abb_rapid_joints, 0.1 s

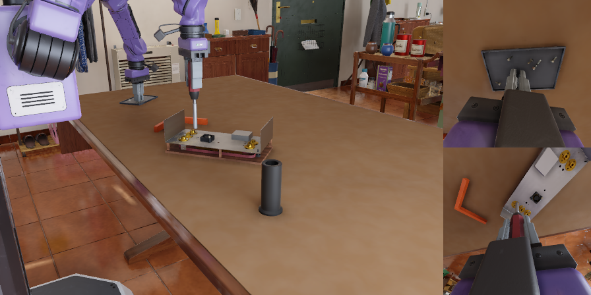R joints 159 -7 24 106 13 -61 46, 450 -75 939, -1 0 -100, -4 -100 0, 28. L joints 125 12 -34 88 43 -49 76, 468 522 775, -1 3 -100, 90 44 0, 7. Torso joints 658. Base. Camera -7 -1072 1155, 45 82 -35, 88 -48 -2
T_ROB_R: MoveAbsJ [158.8,-6.6,24.1,106.0,12.9,-61.2,46.0], vmax, fine, tool0;
T_ROB_R: g_MoveTo 28.3;
T_ROB_L: MoveAbsJ [124.5,12.1,-34.5,88.3,43.0,-49.2,76.2], vmax, fine, tool0;
T_ROB_L: g_MoveTo 6.7;
Set_torso [657.6];
Set_base [0.0,0.0,0.0];

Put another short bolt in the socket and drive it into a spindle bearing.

T_ROB_R: MoveAbsJ [158.9,-6.5,24.1,106.0,13.0,-61.3,46.0], vmax, fine, tool0;
T_ROB_R: g_MoveTo 0.0;
T_ROB_L: MoveAbsJ [124.5,12.1,-34.5,88.2,43.0,-49.2,76.2], vmax, fine, tool0;
T_ROB_L: g_MoveTo 8.4;
